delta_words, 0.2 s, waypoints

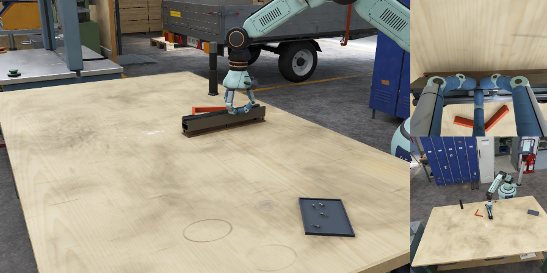R 98 438 1427, -4 100 -2, -100 -4 -1, 12, tips 0 -13 132, 11 5 131, -14 9 133. Base. Camera 489, 0 34 94, 100 1 0

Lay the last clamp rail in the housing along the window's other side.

R left 2 down 1 near 1 tipaway 0 close 12t500501500i497500499m505497497 B500500500
